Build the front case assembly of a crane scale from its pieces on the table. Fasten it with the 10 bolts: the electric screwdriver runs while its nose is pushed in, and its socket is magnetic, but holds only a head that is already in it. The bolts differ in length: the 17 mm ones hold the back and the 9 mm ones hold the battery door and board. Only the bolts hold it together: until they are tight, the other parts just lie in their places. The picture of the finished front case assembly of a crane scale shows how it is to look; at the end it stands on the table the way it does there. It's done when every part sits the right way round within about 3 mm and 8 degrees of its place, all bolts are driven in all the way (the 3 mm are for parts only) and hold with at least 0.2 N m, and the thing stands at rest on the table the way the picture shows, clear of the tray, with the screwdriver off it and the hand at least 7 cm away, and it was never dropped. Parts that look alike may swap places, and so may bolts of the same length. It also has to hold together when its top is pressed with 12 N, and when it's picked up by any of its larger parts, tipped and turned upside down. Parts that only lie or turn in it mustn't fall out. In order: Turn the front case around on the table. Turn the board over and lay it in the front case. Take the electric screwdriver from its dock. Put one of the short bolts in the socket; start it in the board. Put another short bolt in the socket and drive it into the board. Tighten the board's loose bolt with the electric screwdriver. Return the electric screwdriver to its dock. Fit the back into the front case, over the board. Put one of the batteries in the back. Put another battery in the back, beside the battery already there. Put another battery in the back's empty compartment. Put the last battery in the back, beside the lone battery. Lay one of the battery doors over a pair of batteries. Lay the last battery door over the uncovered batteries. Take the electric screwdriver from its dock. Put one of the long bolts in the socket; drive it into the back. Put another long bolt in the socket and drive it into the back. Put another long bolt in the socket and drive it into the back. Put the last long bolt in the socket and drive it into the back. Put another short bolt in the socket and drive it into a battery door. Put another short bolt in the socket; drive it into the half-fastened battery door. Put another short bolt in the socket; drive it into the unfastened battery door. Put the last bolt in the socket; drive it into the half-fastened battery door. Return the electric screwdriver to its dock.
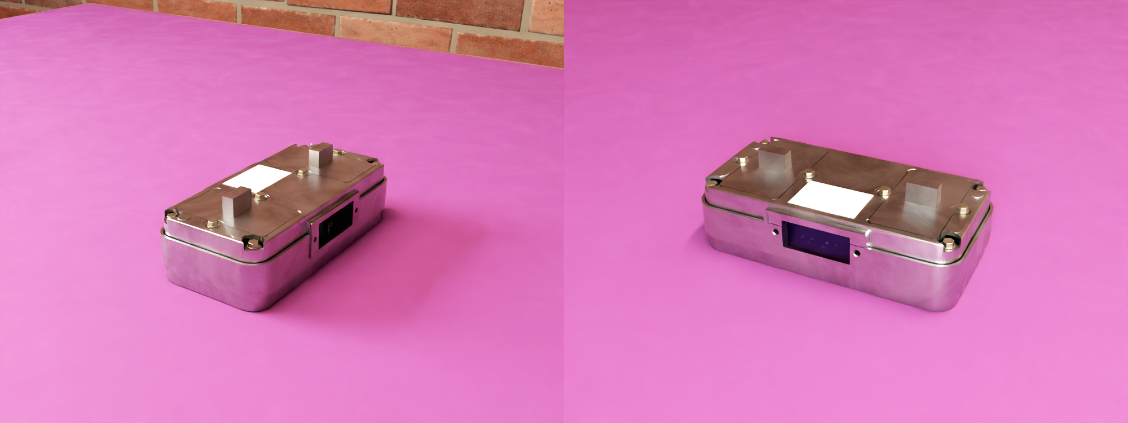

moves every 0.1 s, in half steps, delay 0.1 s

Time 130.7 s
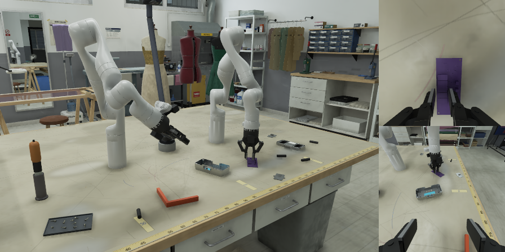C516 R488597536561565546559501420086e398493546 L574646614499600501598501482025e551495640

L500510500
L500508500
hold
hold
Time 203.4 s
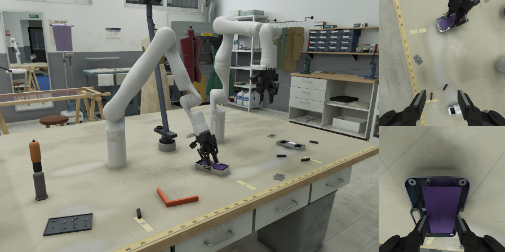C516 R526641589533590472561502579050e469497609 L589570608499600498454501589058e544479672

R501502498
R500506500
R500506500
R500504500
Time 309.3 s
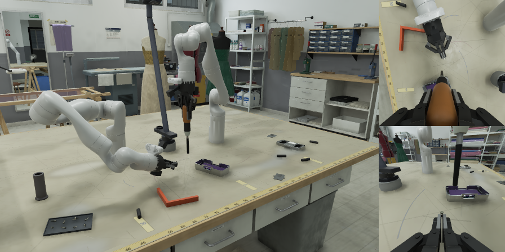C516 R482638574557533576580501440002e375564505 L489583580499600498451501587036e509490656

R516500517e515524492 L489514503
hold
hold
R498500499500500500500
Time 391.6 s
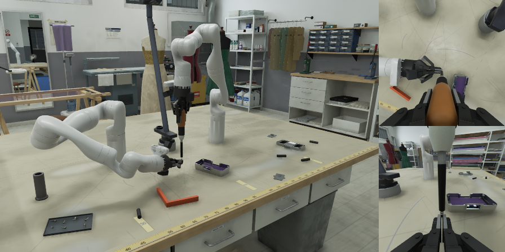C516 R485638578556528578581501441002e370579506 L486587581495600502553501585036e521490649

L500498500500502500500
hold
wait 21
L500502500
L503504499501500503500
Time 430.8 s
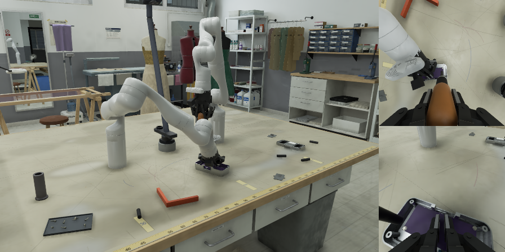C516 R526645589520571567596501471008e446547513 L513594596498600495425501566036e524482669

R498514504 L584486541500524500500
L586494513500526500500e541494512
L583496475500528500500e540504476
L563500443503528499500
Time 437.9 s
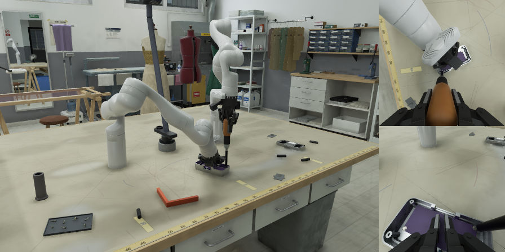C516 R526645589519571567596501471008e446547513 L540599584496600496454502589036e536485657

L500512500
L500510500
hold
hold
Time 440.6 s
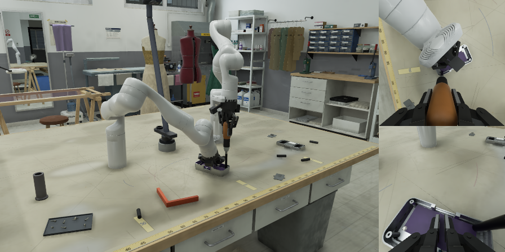C516 R526645589519571567596501471008e446547513 L540603584496600496454501589036e536485656

L500512500
L500516500
L500518500
hold
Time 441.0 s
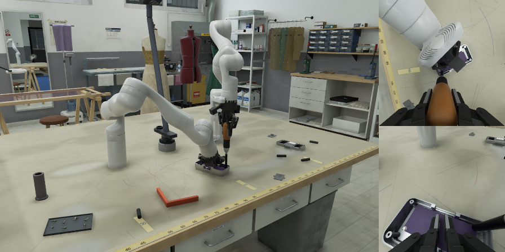C516 R526645589519571567596501471008e446547513 L540604584496600497454501589036e536486655

hold
hold
L499512502
hold
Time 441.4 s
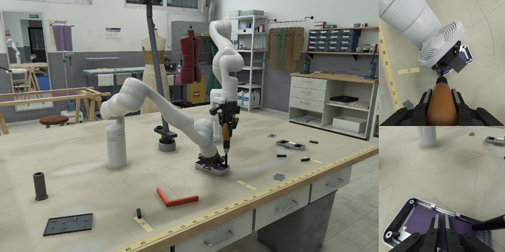C516 R526645589520571567596501471008e446547513 L540604584496600497454501589036e536486655

L502514501
hold
hold
hold
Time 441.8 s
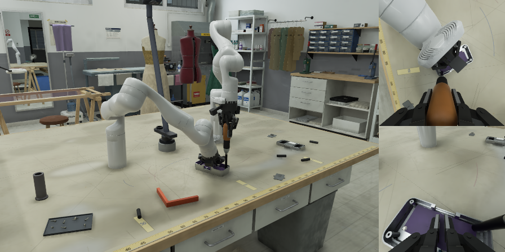C516 R526645589520571567596501471008e446547513 L540605584496600497454501589036e536486654

hold
hold
hold
L499514502
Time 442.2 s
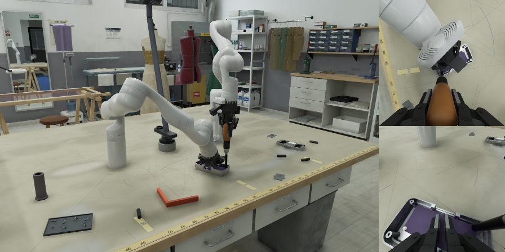C516 R526645589520571567596501471008e446547513 L540605584496600497454501589036e536486654

hold
hold
hold
hold
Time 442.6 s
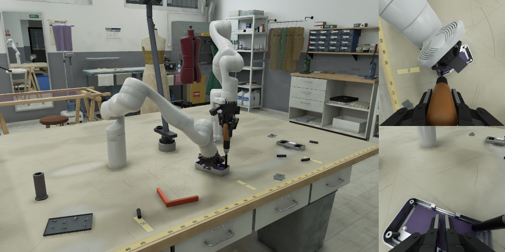C516 R526645589520571567596501471008e446547513 L540605584496600497453501588036e536486655

hold
hold
hold
hold
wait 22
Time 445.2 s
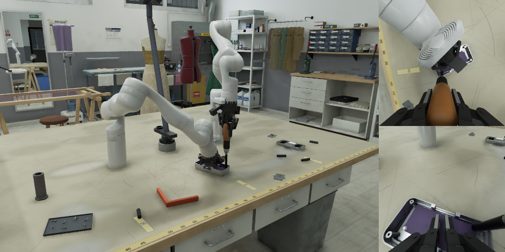C516 R526645589520571567596501471008e446547513 L540605584496600497454501589036e536486655

hold
hold
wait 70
L500510500
L500500500
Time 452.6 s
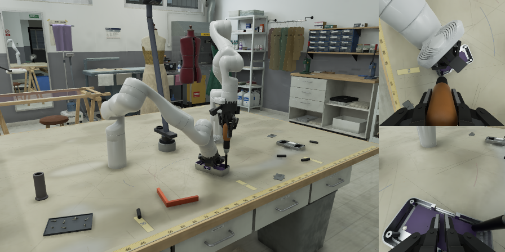C516 R526645589520571567596501471008e446547513 L540605584496600497454501589036e536486655

L500488500
L500480500
L500466500
L499444497
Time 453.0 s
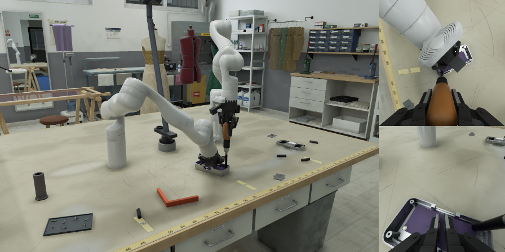C516 R526645589520571567596501471008e446547513 L540603584496600496454502589036e536485656

R498508504 L500436500
R498498504 L500430500
R495486497 L501436498
R493476487 L500452500
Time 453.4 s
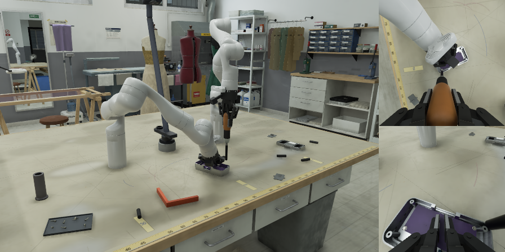C516 R526644589519571567596501471008e446546514 L540588584496600496454502589036e537483661

R491462469 L500474500
R487450460499500502500 L501488498
R481444454501508512500
R472446458507520526500
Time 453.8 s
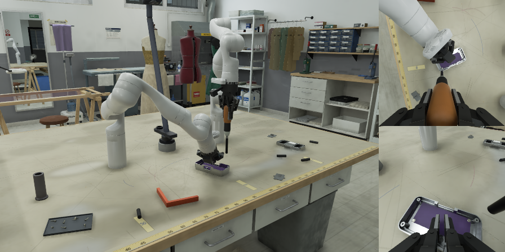C516 R524635583519572567595502470008e439539514 L540584584496600496454502589036e537483662

R468460479514530539500
R471482499516536547500
R475496514517538549500
R477496513517540549500
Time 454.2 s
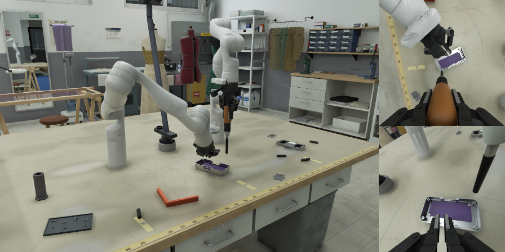C516 R517629579514570570581533451008e438531517 L540584584496600496454502589036e537483662

R479492510517540549500
R482492509517540549540
R486490511517542549540
R490486506515542549540
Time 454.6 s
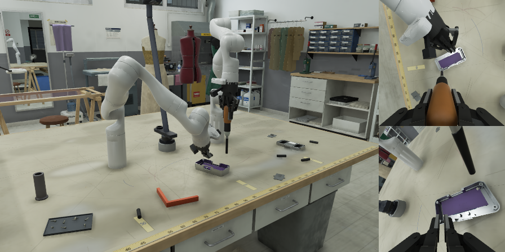C516 R512627582511565575545564438008e439527521 L540584584496600496454502589036e537483662

R491484504515542549540
R495484502516542547523
R499484502516542547500
R502482501518542548500
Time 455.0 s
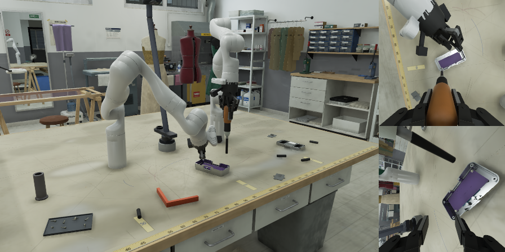C516 R510624583513560579498580439058e441523524 L540584584496600496454502589036e537483662

R504478500517542545500
R505480494517544545500
R508476493517544545500
R512476490519544546500
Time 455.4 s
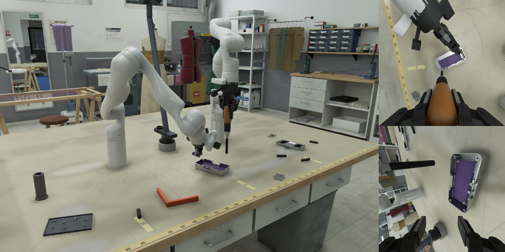C516 R511619583519555581453578458059e441518527 L540584584496600496454502589036e537483662

R516472490520544544500
R518472487521546542500
R520472483522546541500
R523470478524546541500
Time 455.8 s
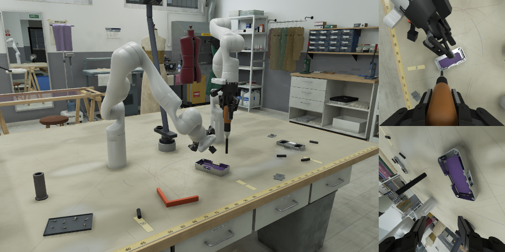C516 R514613581528551581423563486059e440515530 L540584584496600496454502589036e537483662

R524466476524546540500
R526464475525546538500
R526464471528546537500
R528462467529546535500
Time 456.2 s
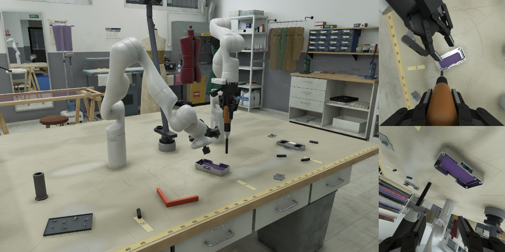C516 R520605576542547578410532530059e438509534 L540584584496600496454502589036e537483662

R534460473529544531500
R540464487527540525500
R537474506520528517500
R527488518
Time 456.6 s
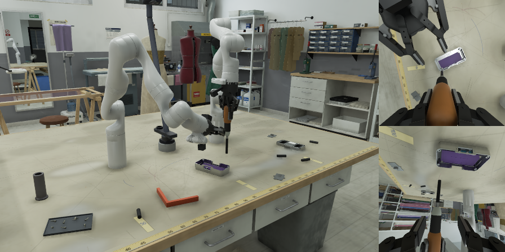C516 R528596571556542572420503560059e438506538 L540584584496600496454502589036e537483662

R516498517
R507500508
hold
hold
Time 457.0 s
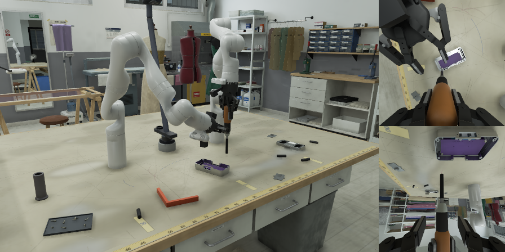C516 R531596574557541571422501562059e439506539 L540584584496600496454502589036e537483662

hold
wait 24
R503500504
R511500513
R518500525
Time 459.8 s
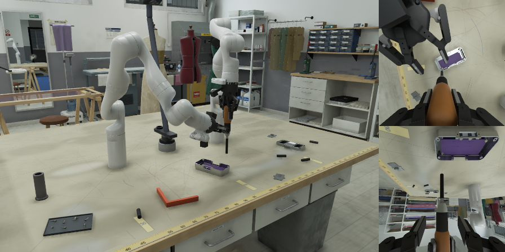C516 R531596574557541571422501562059e439506539 L540584584496600496454502589036e537483662

R524502533
R525502531
R525500533
R523500530e512502504
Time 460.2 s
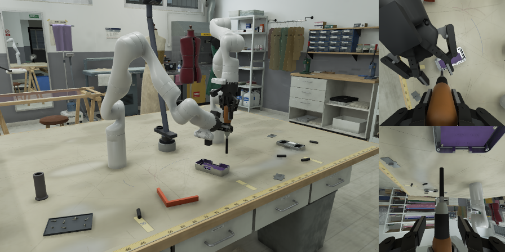C516 R537596582557541571422501562059e443506541 L540584584496600496454502589036e537483662

R520500526
R515500519
hold
hold
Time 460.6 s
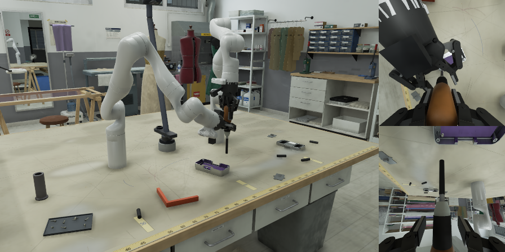C516 R540596586557541571422501562059e445506541 L540584584496600496454502589036e537483662

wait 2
R500500500
hold
R500500500500500500460
R500500500500500500460
R500500500500500500460
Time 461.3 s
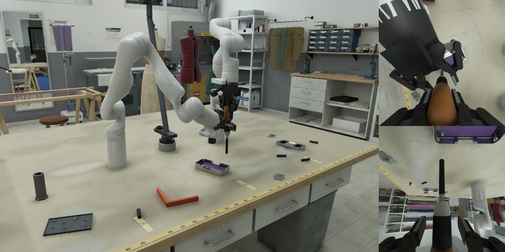C516 R540596586557541571422501562051e445506541 L540584584496600496454502589036e537483662

R500500500500500500463
hold
hold
hold
